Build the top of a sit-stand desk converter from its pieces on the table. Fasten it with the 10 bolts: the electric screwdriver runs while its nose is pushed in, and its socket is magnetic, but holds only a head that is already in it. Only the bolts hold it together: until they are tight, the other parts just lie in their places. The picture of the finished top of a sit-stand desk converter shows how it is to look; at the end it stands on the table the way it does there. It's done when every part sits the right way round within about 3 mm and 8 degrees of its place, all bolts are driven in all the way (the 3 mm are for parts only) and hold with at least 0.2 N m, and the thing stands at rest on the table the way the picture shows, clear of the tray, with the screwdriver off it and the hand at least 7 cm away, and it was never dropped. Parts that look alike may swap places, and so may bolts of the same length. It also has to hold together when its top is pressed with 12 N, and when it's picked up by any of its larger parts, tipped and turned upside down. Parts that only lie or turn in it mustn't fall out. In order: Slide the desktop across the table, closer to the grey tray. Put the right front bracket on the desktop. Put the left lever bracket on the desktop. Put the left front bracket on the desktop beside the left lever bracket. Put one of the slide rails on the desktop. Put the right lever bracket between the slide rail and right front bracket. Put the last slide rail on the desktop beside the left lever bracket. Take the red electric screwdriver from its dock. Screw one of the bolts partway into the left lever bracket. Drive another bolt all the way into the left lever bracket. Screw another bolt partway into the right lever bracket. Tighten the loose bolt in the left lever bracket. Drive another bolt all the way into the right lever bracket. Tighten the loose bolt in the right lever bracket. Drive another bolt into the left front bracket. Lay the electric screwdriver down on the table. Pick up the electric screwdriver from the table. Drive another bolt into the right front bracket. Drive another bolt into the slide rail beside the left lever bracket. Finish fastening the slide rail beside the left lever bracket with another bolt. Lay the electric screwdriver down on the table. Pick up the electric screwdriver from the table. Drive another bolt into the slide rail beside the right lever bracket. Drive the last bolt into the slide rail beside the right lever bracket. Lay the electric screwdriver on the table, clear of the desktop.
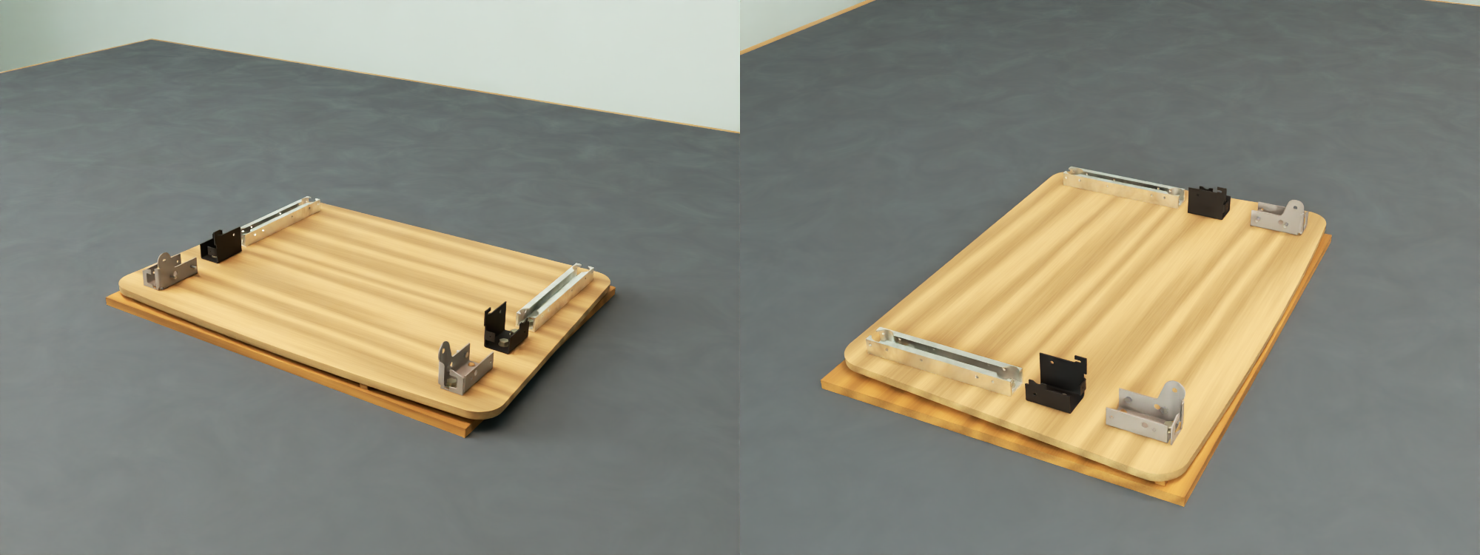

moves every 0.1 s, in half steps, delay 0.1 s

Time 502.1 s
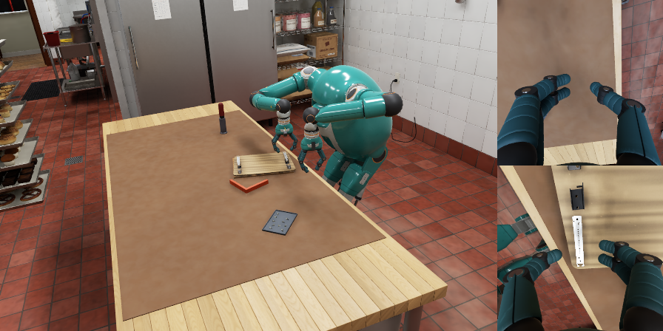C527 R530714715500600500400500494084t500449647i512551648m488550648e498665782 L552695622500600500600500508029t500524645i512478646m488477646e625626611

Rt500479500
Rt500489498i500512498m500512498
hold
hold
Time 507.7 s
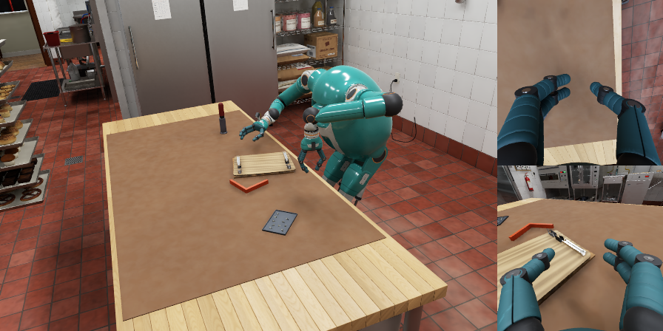C527 R479700741433518428427500568075t500452646i512545646m488545647e544699855 L552695622500600500600500508029t500524645i512478646m488477646e625626611

R459476589480526520500
R467486596487528513500
R474494601493530507500
R479498601497532503500
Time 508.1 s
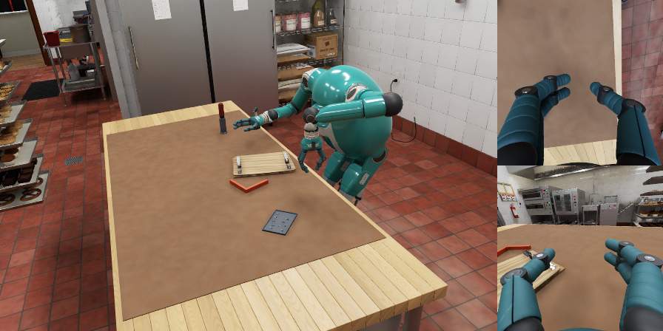C527 R471695762419501441441500581075t500453646i512545646m488545647e564706856 L552695622500600500600500508029t500524645i512478646m488477646e625626611

R479500601499532501500
R479500601499530501500e554504503
R479502601500530500500
R482502600500530500500
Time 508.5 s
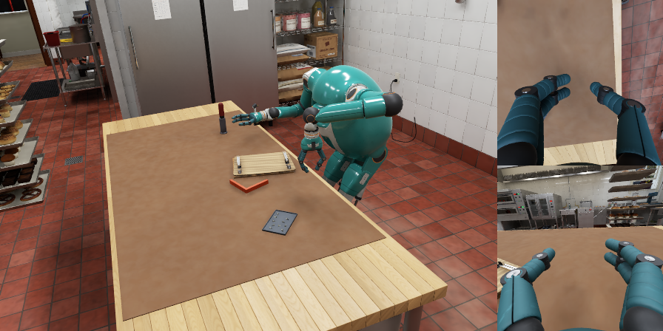C527 R467695784408500460460500592075t500453646i512545646m488545647e576707857 L552695622500600500600500508029t500524645i512478646m488477646e625626611

R482502600500530500500
R481500599500530500500
R479500595500530500500
R482500586500526500500
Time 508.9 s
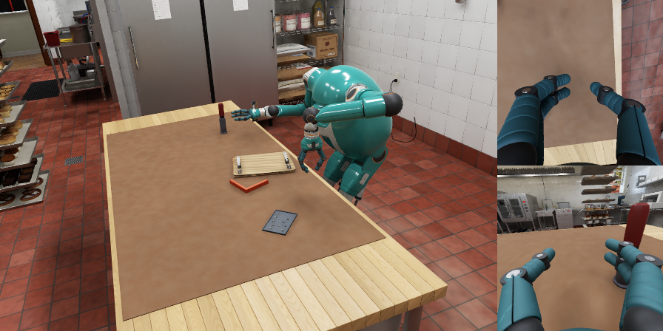C527 R462695807402500481481500598075t500453646i512545646m488545647e583709855 L552695622500600500600500508029t500524645i512478646m488477646e625626611

R485500575500522500500
R489500557500518500500
R492500540499514501500
R493500527500510500500
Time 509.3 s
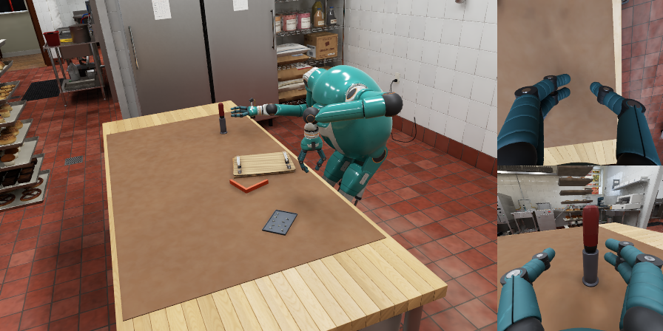C527 R459695822400500496496500600075t500453646i512545646m488545647e585710853 L552695622500600500600500508029t500524645i512478646m488477646e625626611

R494500520500506500500
R497500511
hold
hold
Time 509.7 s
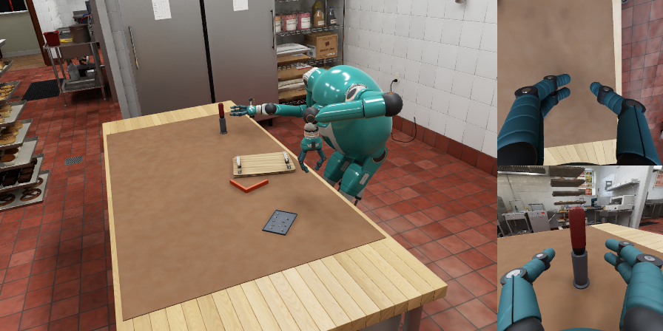C527 R458695826400500500500500600075t500453646i512545646m488545647e585711853 L552695622500600500600500508029t500524645i512478646m488477646e625626611

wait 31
Rt500503499i500496500m500497500
R494500506501488501500t500511499i500495500m500495500
R489500511503472503500i500495500m500495500
R476500516501456504500t500505500i500495500m500495500
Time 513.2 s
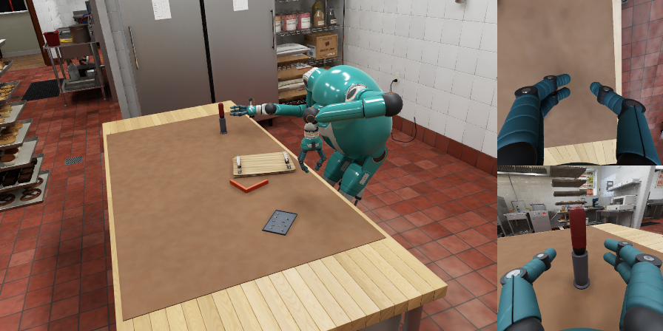C527 R457695826400499493493500600066t500459645i512542646m488542647e585706858 L552695622500600500600500508029t500524645i512478646m488477646e625626611

R466498514501448504500t500502500i500495500m500495500
R460496506500462503500i500499500m500499500
R459496493501482501500t500505500i500498500m500498500
R465498487t500506500i500497500m500497500
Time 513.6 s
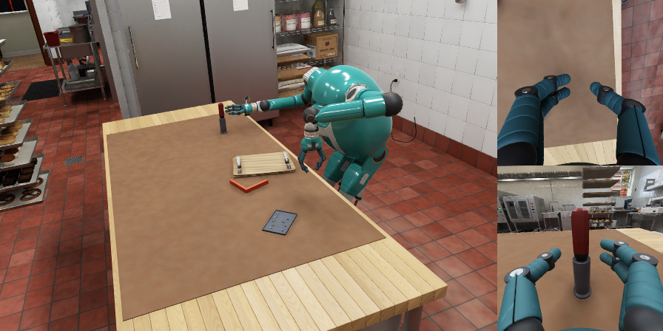C527 R450695828407497464464499593058t500463645i512538646m488538647e575694869 L552695622500600500600500508029t500524645i512478646m488477646e625626611

R473498490
R480500492t500497500i500499500m500498500
R484500493t500496500
R490500496
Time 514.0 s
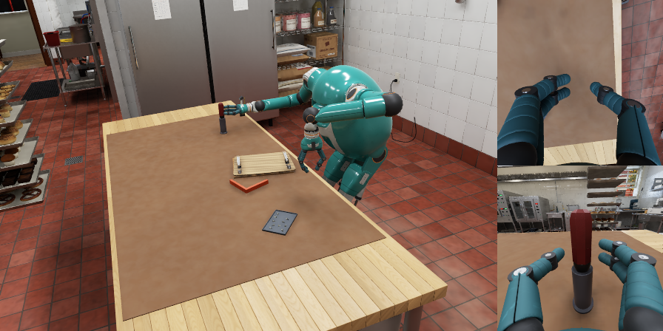C527 R444694825407497463463498593053t500466645i512535646m488536647e570694868 L552695622500600500600500508029t500524645i512478646m488477646e625626611

hold
hold
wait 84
R499500499
R496502499497506497500
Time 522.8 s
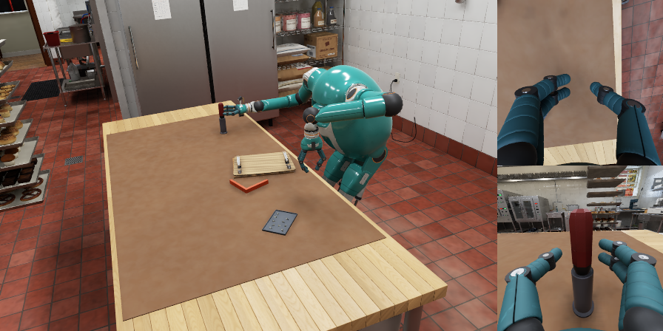C527 R444694825407497463464498593055t500464645i512536646m488536647e570695868 L552695622500600500600500508029t500524645i512478646m488477646e625626611

R492504500497510494500
R490506499499510496500
R492506497500510497500
R496504499500506497500
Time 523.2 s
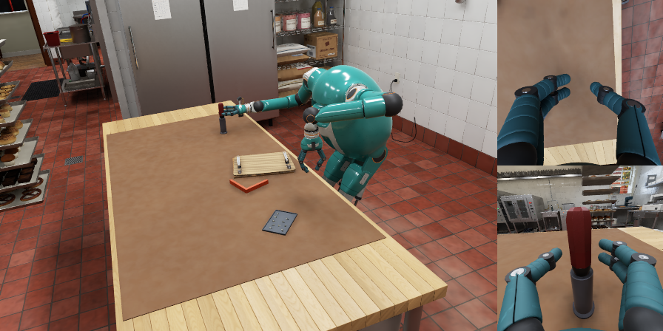C527 R442695825405499470470500595055t500464645i512536646m488536647e568697866 L552695622500600500600500508029t500524645i512478646m488477646e625626611

hold
hold
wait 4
Rt500505500i500495500m500495500
hold
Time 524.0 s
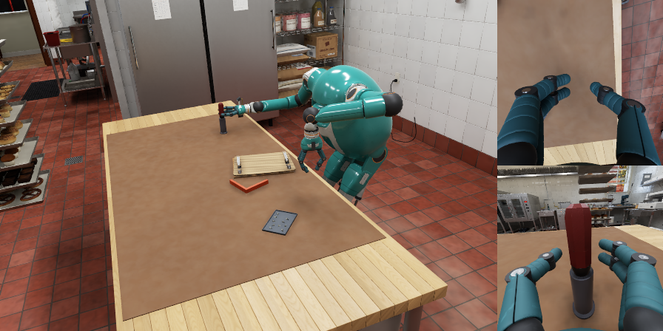C527 R442696825404500471471500596054t500464645i512535646m488535647e568697866 L552695622500600500600500508029t500524645i512478646m488477646e625626611

Rt500505500i500495500m500495500
Rt500505500i500495500m500495500
Rt500505500i500495500m500495500
Rt500505500i500495500m500495500
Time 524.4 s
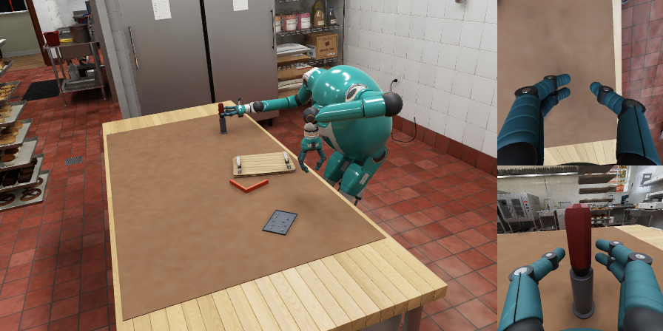C527 R442696825404500471471500596042t500470645i512529647m488529647e568697866 L552695622500600500600500508029t500524645i512478646m488477646e625626611

Rt500505500i500495500m500495500
Rt500505500i500495500m500495500
Rt500505500i500495500m500495500
Rt500504500i500495500m500495500
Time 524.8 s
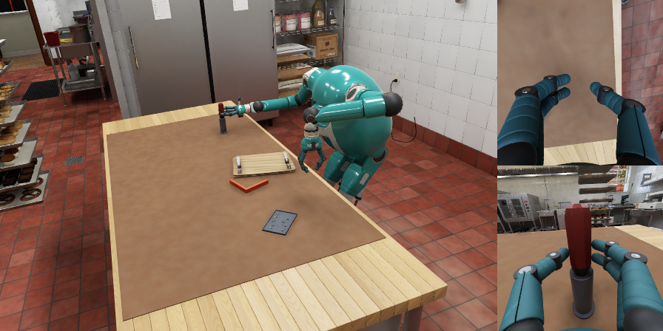C527 R442696825404500471471500596030t500476645i512523647m488523647e568697866 L552695622500600500600500508029t500524645i512478646m488477646e625626611

Rt500499500i500498500m500499500
Rt500507497i500495498m500494498
Rt500516494i500489496m500488496
Rt500524490i500483494m500482493
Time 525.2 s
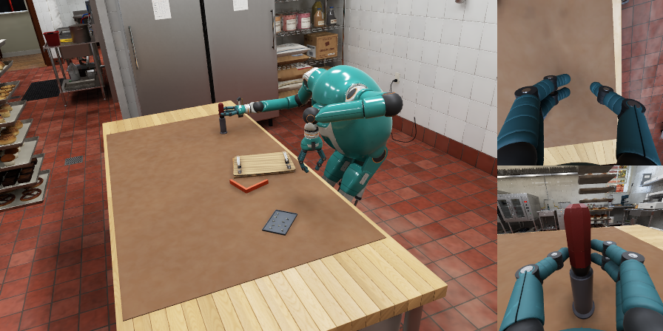C527 R442696825404500471471500596026t500478645i512521646m488522647e568697866 L552695622500600500600500508029t500524645i512478646m488477646e625626611

hold
Ri500483494m500482494
Ri500482494
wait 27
Rm500482493
hold
hold
hold
hold
R500494500
R500482500
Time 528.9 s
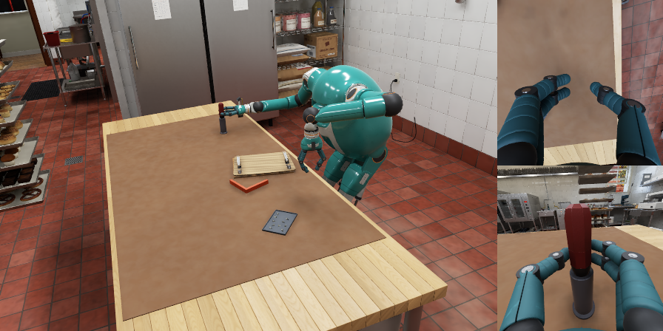C527 R441696825404500471471500596024t500479645i512521646m488521646e568696866 L552695622500600500600500508029t500524645i512478646m488477646e625626611

R500466500
R501452499e493478516
R501444499
R500442500
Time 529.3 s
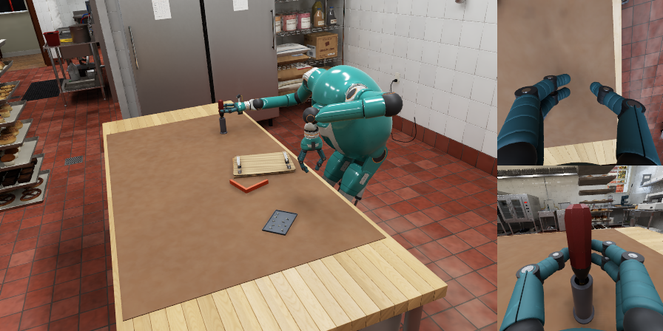C527 R442688825404500471471500596024t500479645i512521646m488521646e567692870 L552695622500600500600500508029t500524645i512478646m488477646e625626611

R500440500
R500440500
R500444497
R500452500
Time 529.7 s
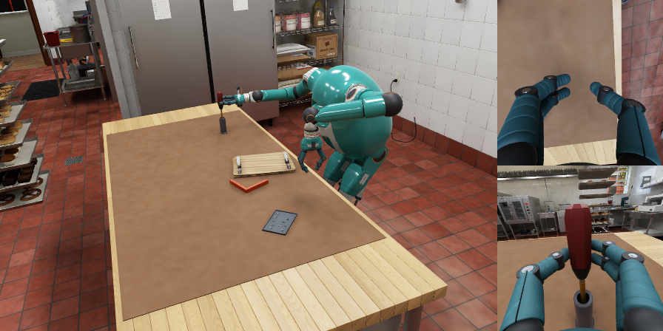C527 R441675825404500471471500596024t500479645i512521646m488521646e564683874 L552695622500600500600500508029t500524645i512478646m488477646e625626611

R500462500
R499472499
R499482499
hold
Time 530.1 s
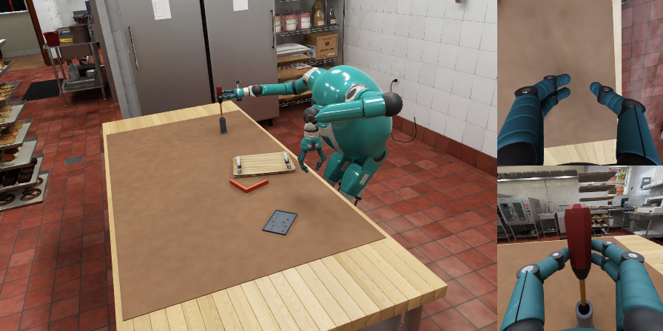C527 R441668824404500471471500596024t500479645i512521646m488521646e563678876 L552695622500600500600500508029t500524645i512478646m488477646e625626611

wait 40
Rt500521491
hold
hold
hold
hold
hold
hold
hold
R500488500
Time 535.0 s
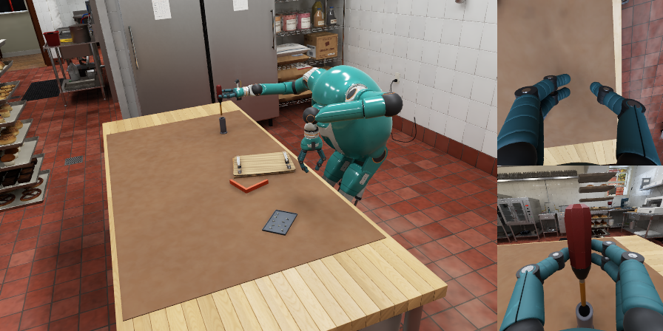C527 R441668824404500471471500596024t500479645i512521646m488521646e563678876 L552695622500600500600500508029t500524645i512478646m488477646e625626611

R500476500
R500474500
R500478500
hold
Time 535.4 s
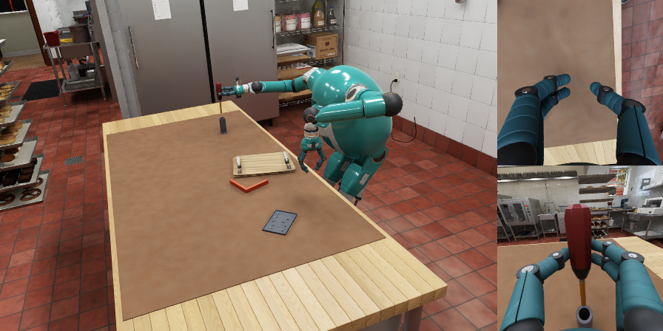C527 R441663824404500471471500596024t500479645i512521646m488521646e562675877 L552695622500600500600500508029t500524645i512478646m488477646e625626611

R500496500
hold
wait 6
B500502500
B500504500
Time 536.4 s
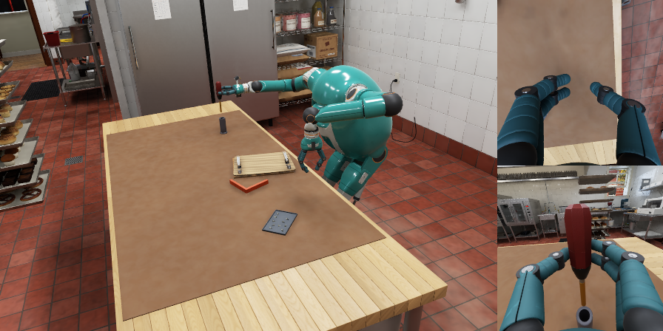C527 R441663824404500471471500596024t500479645i512521646m488521646e562674877 L552695622500600500600500508029t500524645i512478646m488477646e625626610

B500507500
B500509500
B500510500
B500511500
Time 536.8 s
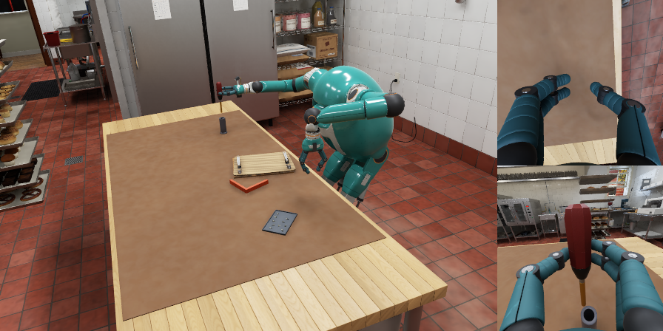C527 R442663821404500471471500596024t500479645i512521646m488521646e563674874 L553695619500600500600500508029t500524645i512478646m488477646e627626607

B500513500
B501516500
B501518500
B500519500
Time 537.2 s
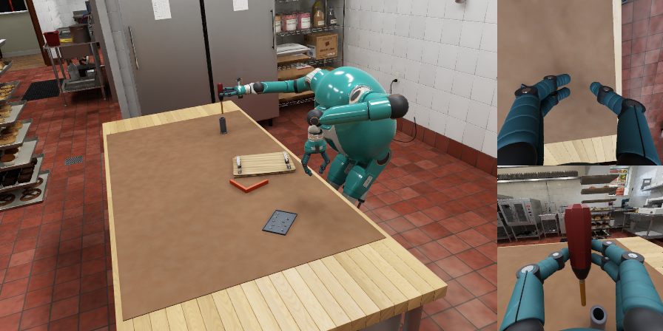C527 R445663815404500471471500596024t500479645i512521646m488521646e565674867 L555695612500600500600500508029t500524645i512478646m488477646e629626601

B500521500
B500522499
B500524499
B500526500
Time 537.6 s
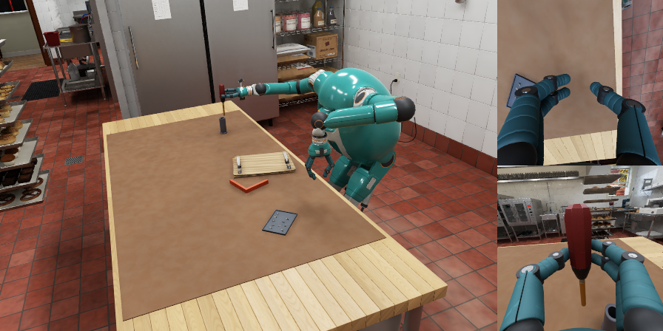C527 R448663806404500471471500596024t500479645i512521646m488521646e569674858 L558695603500600500600500508029t500524645i512478646m488477646e632626592

B501527500
B501528500
B500530500
B500531500
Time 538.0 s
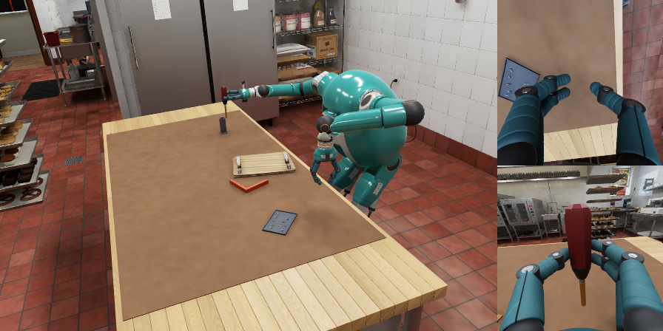C527 R452663794404500471471500596024t500479645i512521646m488521646e573674847 L562695592500600500600500508029t500524645i512478646m488477646e636626580

B501532500
B501533500
B500535499
B500536499
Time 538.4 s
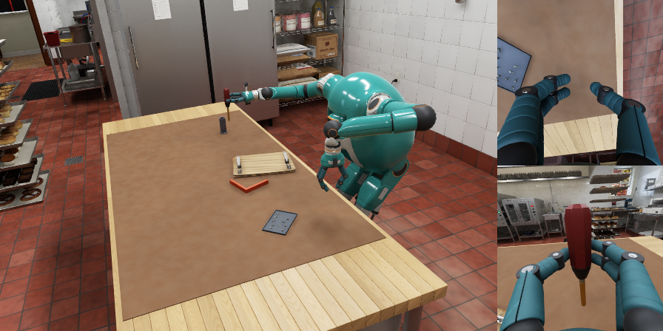C527 R457663780404500471471500596024t500479645i512521646m488521646e578674833 L567695578500600500600500508029t500524645i512478646m488477646e641626566

B501537500
B501537500
B500538500
B500539500
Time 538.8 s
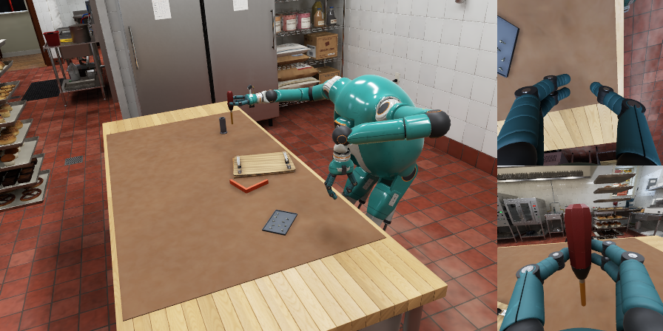C527 R462663765404500471471500596024t500479645i512521646m488521646e583674817 L572695562500600500600500508029t500524645i512478646m488477646e646626550

B501539500
B501539499
B501540499
B500540500
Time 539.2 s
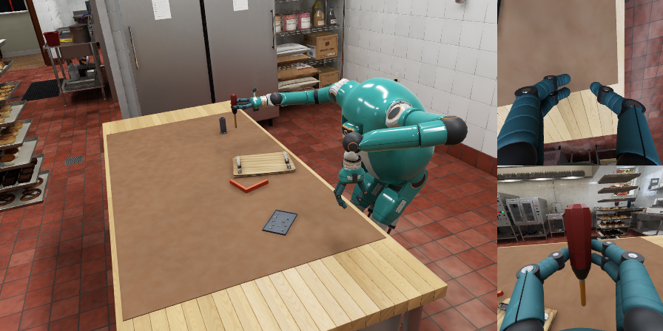C527 R468663749404500472472500596024t500479645i512521646m488521646e589674801 L578695546500600500600500507029t500524645i512478646m488477646e651626534

B500540500
B500541500
B501541500
B501540500
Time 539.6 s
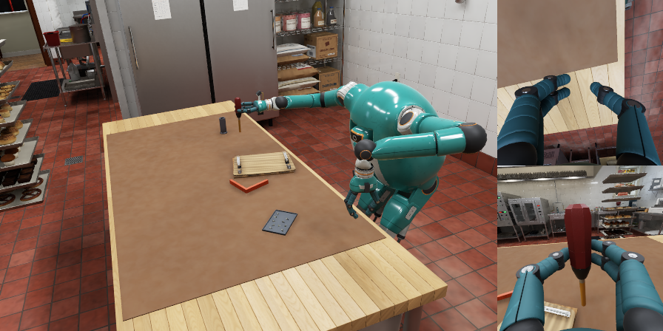C527 R474663732404500472472500596024t500479645i512521646m488521646e595674784 L584695529500600500600500507029t500524645i512478646m488477646e658626517

B501540499
B500540499
B500539500
B501538500
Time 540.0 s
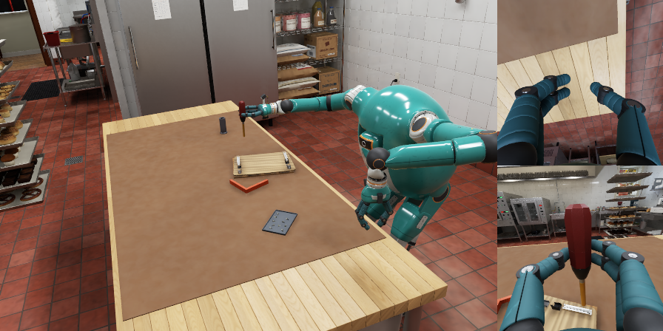C527 R480663715404500472472500596024t500479645i512521646m488521646e601674768 L590695513500600500600500507029t500524645i512478646m488477646e663626501

B501538500
B501538500
B500537500
B500536499
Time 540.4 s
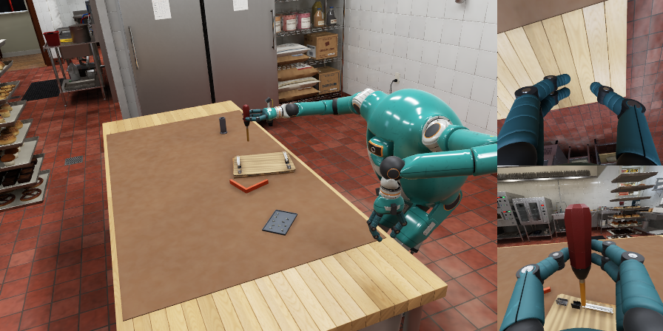C527 R486663700404500472472500596024t500479645i512521646m488521646e607674752 L595695497500600500600500507029t500524645i512478646m488477646e668626485

B500535499
Ri500482493 B501534500
B501533500
B501532500
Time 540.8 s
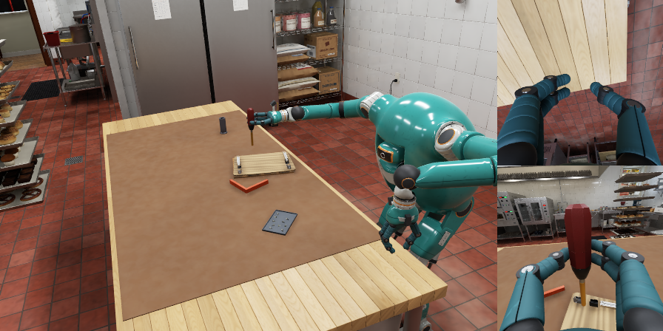C527 R491663686404500472472500596024t500479645i512521646m488521646e612674738 L600695483500600500600500507029t500524645i512478646m488477646e673626471

B500531500
B500529500
B500527500
B500526500
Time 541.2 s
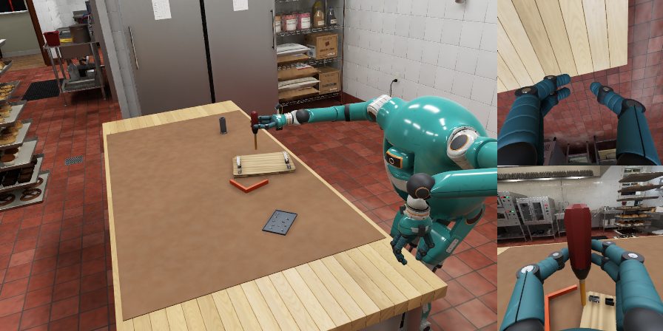C527 R495663674404500472472500596024t500479645i512521646m488521646e616674726 L604695471500600500600500507029t500524645i512478646m488477646e677626458

B501525500
B501523499
B500522499
B500520500
